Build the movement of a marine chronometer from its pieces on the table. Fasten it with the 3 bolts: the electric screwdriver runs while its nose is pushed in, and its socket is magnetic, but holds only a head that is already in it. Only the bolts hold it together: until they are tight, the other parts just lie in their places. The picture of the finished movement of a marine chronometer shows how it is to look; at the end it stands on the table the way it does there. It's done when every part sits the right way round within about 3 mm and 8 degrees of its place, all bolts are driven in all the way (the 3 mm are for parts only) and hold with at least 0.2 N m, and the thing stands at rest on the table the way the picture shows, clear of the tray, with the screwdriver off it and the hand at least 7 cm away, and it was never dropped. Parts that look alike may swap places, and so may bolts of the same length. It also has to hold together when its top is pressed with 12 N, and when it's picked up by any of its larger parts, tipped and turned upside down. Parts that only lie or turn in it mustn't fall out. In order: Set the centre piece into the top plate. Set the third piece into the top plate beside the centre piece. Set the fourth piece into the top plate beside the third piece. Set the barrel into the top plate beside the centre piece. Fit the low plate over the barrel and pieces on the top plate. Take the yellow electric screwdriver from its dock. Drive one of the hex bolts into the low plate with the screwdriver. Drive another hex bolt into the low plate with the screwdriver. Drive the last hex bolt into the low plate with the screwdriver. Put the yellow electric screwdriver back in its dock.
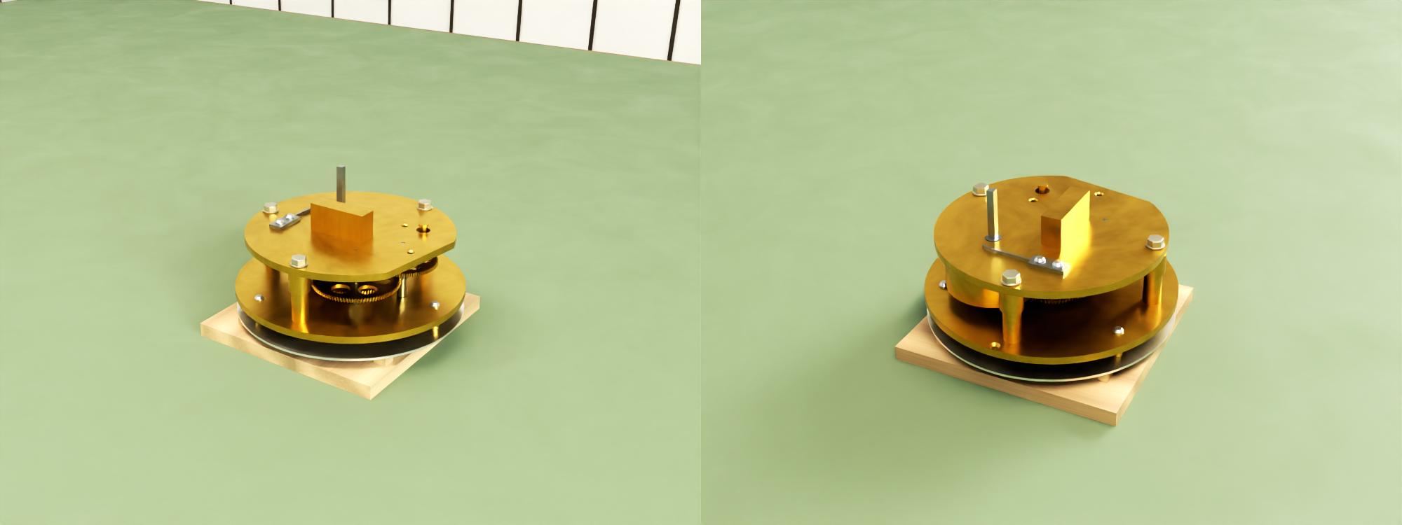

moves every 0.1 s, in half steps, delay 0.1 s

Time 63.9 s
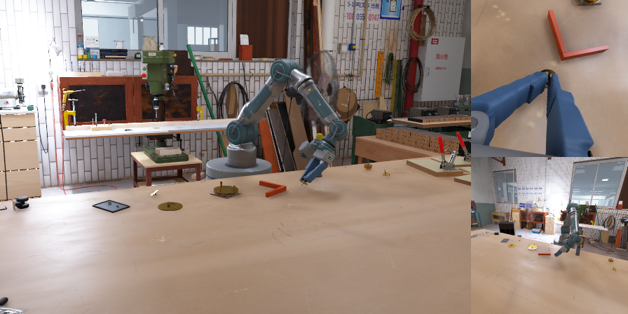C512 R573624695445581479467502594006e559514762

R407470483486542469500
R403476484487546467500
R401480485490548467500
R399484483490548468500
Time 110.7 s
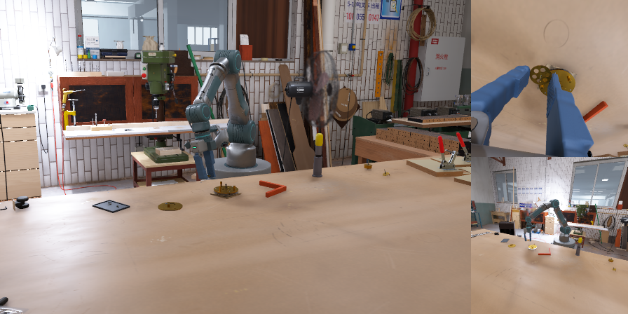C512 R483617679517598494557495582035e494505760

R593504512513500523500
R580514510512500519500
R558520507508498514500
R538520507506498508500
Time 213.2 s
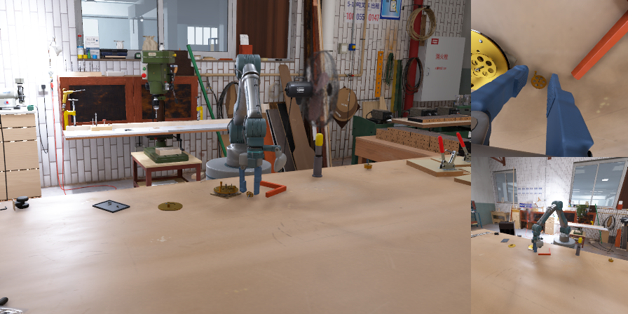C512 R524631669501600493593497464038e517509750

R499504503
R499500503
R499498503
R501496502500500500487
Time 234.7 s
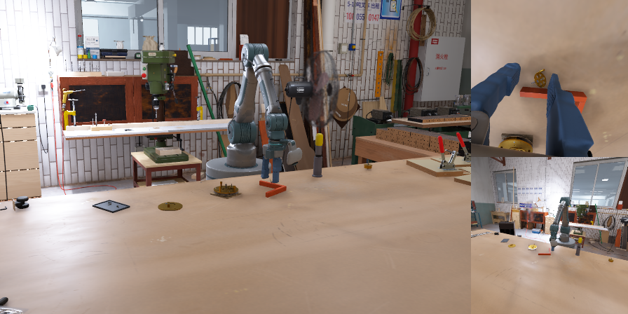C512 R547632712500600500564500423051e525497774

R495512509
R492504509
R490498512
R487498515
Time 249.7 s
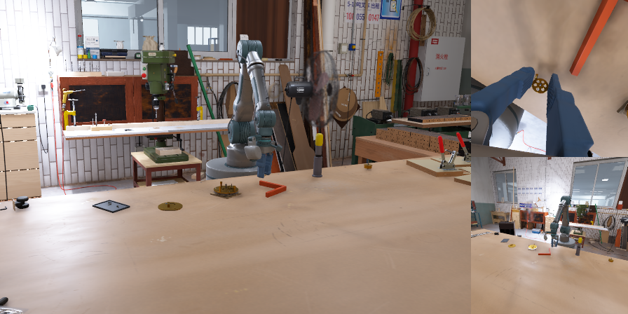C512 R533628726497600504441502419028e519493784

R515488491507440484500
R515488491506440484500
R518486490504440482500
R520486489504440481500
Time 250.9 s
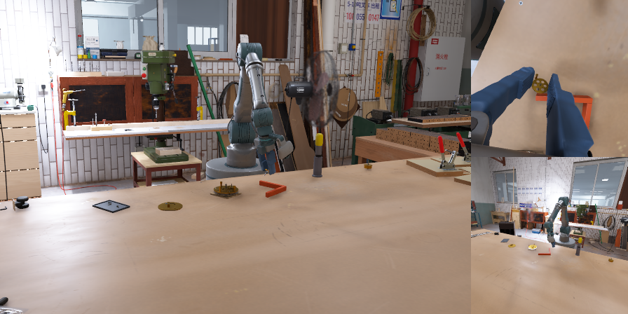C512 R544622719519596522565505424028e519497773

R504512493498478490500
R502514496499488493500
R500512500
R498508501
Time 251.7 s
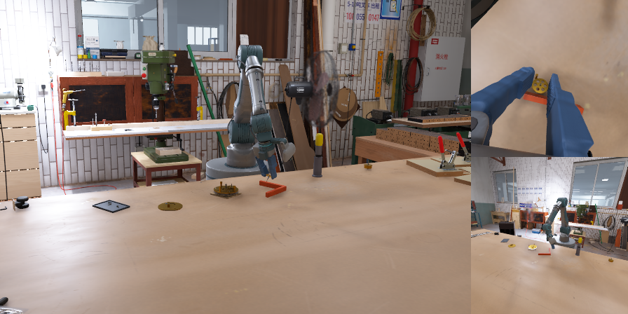C512 R546626717523594525578497438028e519499768

R501498502500498500500
hold
hold
R500496503
hold
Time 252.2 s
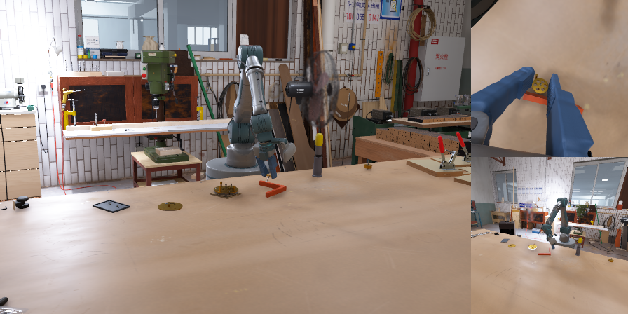C512 R546627717523594525579497439028e519499767

R498498501
R497502500
R496504498
R494504495497500502500
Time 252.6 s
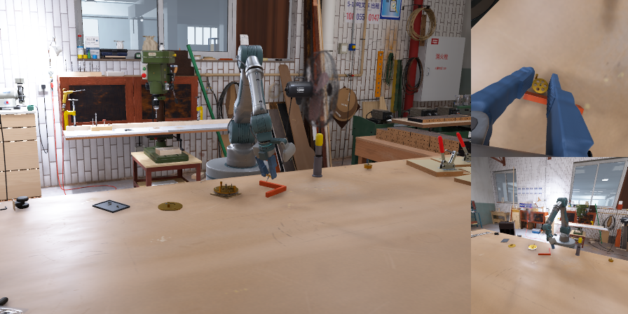C512 R545627717523594525579497439028e519499767

R491502492494500505500
R490498493487500510500
R490498493482500513500
R490498490479500518500
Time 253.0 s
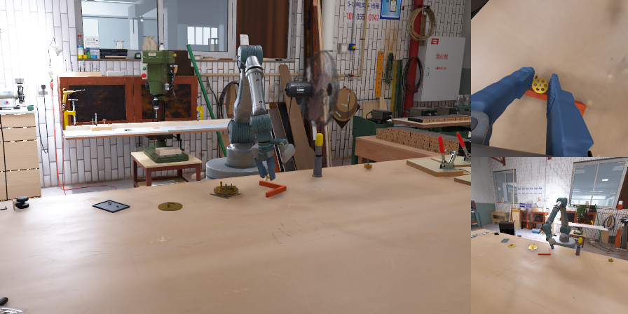C512 R544628715520596521579497439028e519499768

R489498488479500518500
R490498490479500519500
R490498490479500516500
R494498492484500512500
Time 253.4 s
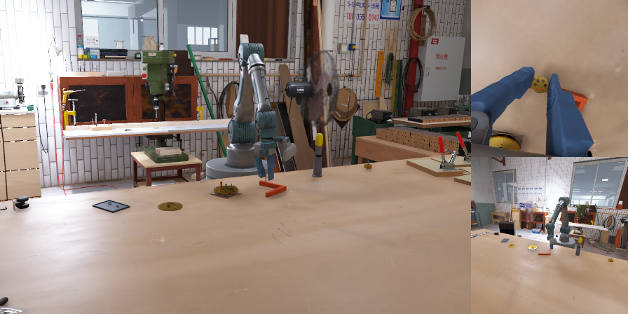C512 R542628713508599507579498439028e521496774

R496496495490500507500
R498494501
R500488503498500501500
R501480504
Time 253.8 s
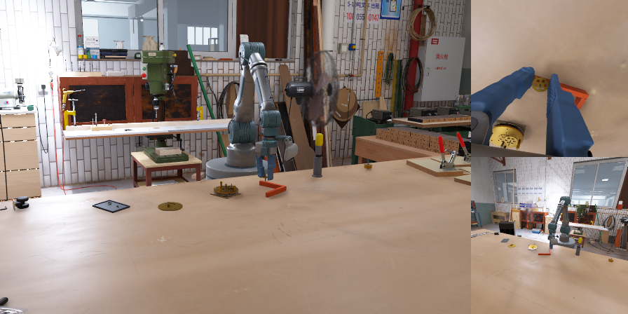C512 R541627712502600499579498439028e521496777

R501474504
R501476504
R501484502
R500492500
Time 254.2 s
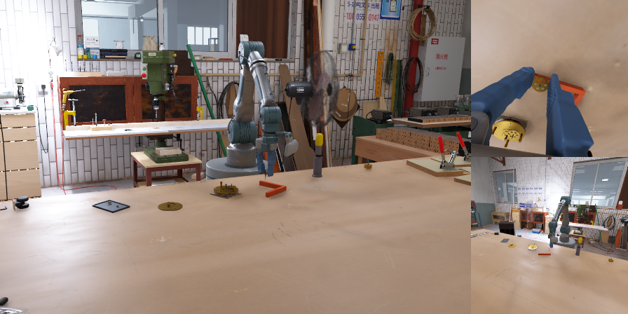C512 R541623712501600498579498439028e521494780

hold
hold
R500498503
hold
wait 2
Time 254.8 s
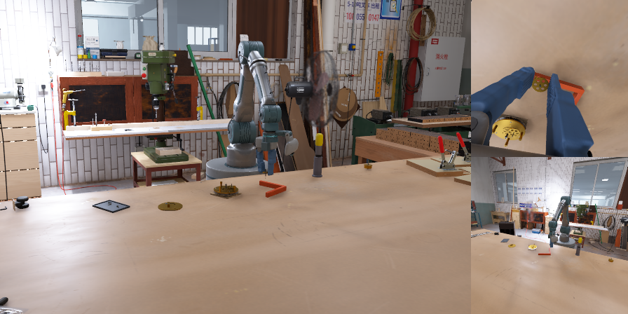C512 R541622712501600499579498439028e521494781

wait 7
R497496500500498500500
R490492493499494498500
R477486482497486500500
R459478471496474498500
R442476457494464499500
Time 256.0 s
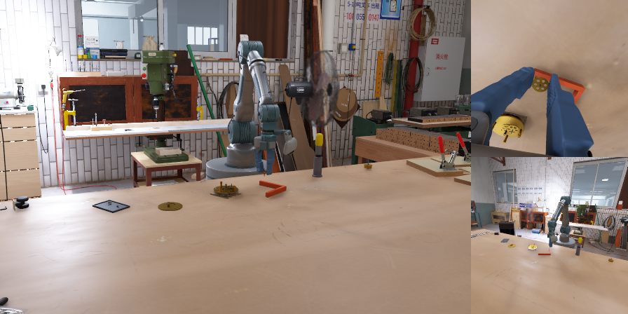C512 R539621710502600498582497443028e520494781

R427476448493456500500
R419478444492450502500
R414482450490448502500
R415488455490448501500
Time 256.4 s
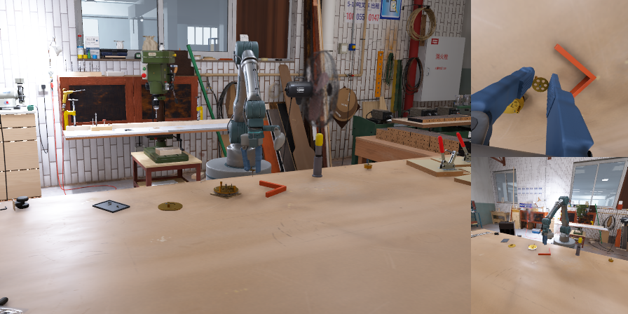C512 R524616700504600495596494472028e515495778

R420494459490452502500
R431502463490458503500
R448510473492468504500
R467514483496480504500
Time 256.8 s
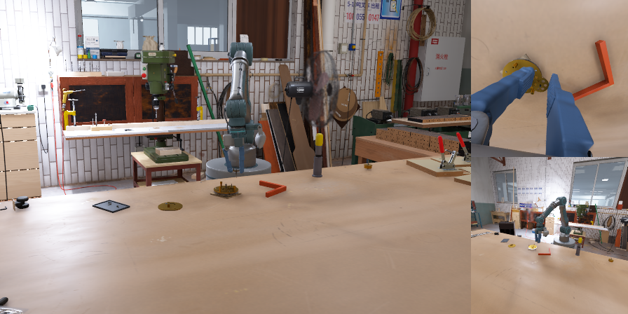C512 R507615690507599490599494508028e509496774

R485514492498490502500
R494510499
R500504502
hold
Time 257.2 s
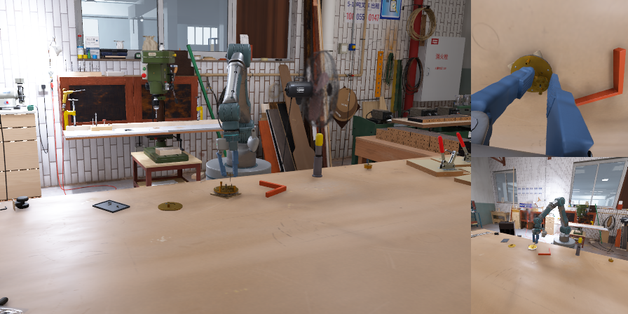C512 R502619688507599489598495518028e507498770

hold
hold
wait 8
E511506
E535519
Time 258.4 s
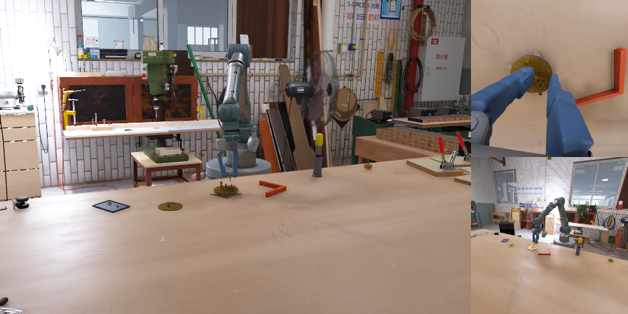C512 R502619688507599489598495517028e507498770

E565535
E584546
E583545
E560532
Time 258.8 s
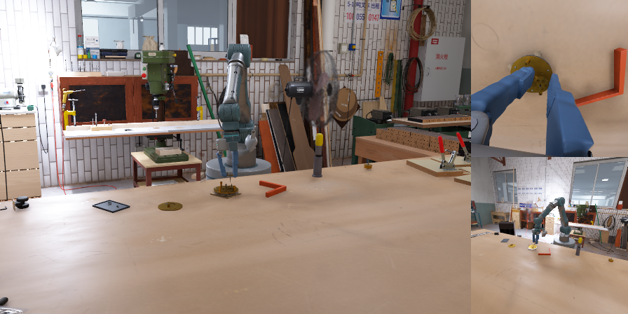C512 R502619688507599489598495518028e507498770

hold
hold
hold
hold
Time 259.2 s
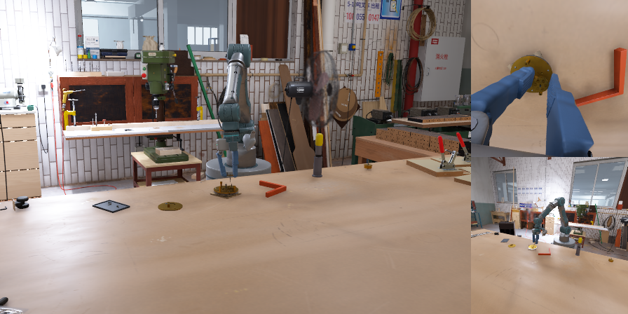C512 R502619688507599489598495517028e507498770

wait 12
R500498502
R500502502
R502508502
R502514502500498500500
R502514502
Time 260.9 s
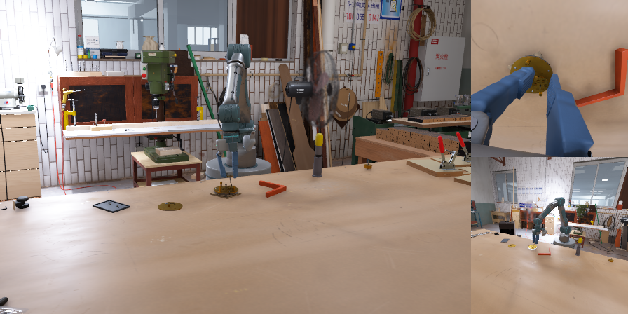C512 R502620688507599489598495517028e507498769

R500514502
R500512502498500500500
R502508502
hold
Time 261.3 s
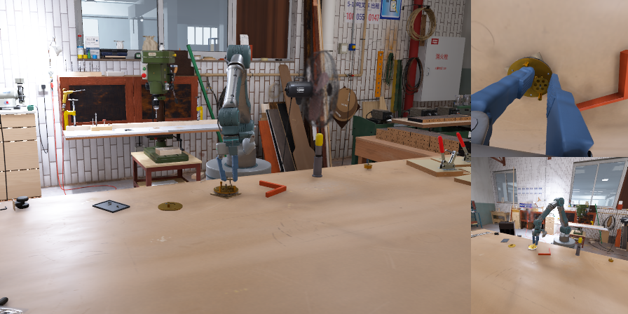C512 R502624687507599489598495518028e507499767

hold
R500496502
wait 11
R500500502
R500502502
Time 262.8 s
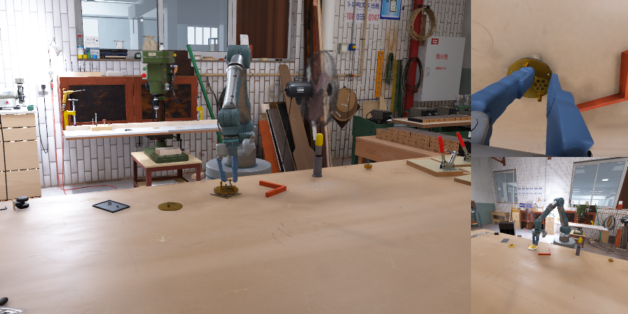C512 R502624688507599489598495518028e507499767

hold
R502498502
R502498502
hold
R500500502
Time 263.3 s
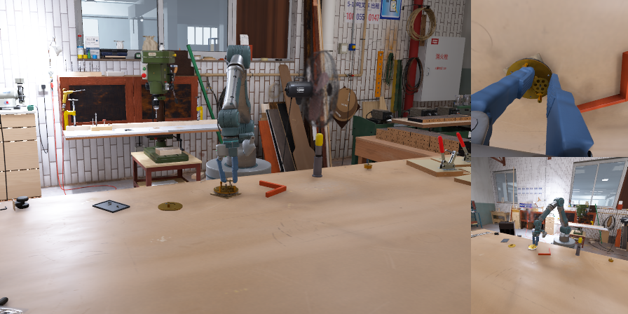C512 R502625688507599489598495518028e507499767

hold
R502498502
hold
R502500502
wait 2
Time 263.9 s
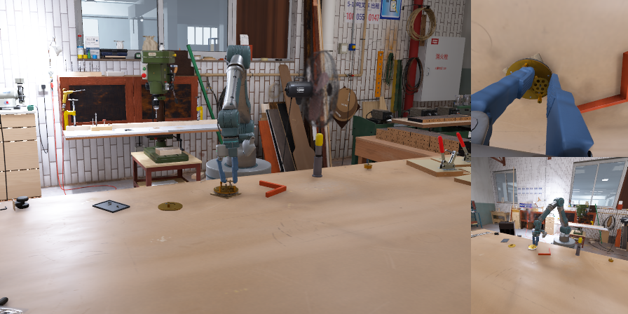C512 R502625688507599489598495518028e507499767

hold
hold
hold
hold
hold
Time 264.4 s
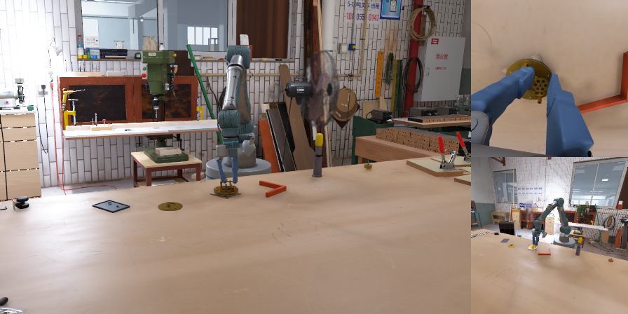C512 R502625688507599489598495518028e507499767

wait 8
R500498502
R500500502
R502502500
R502504500
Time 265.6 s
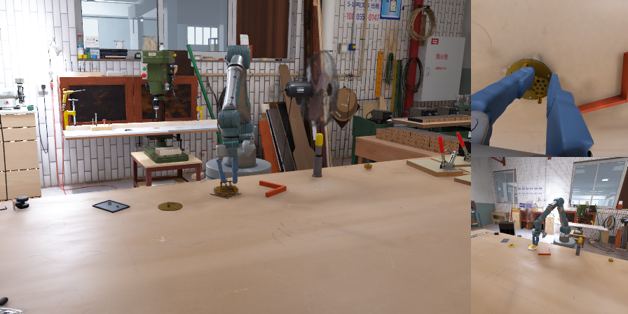C512 R502625688507599489598495518028e507500766

R502504500
R502506500
R502508500
R500508500
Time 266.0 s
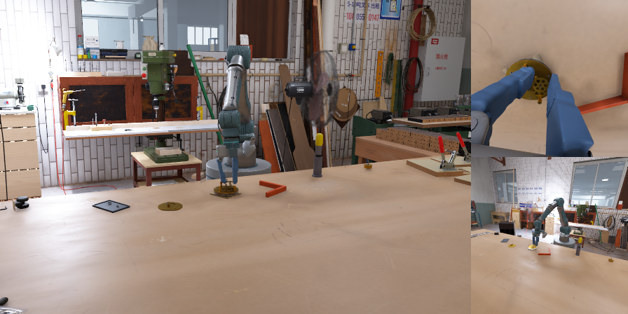C512 R502626688506599489598496518028e507500766

R504510501
R506508501
hold
R500498502500500500500
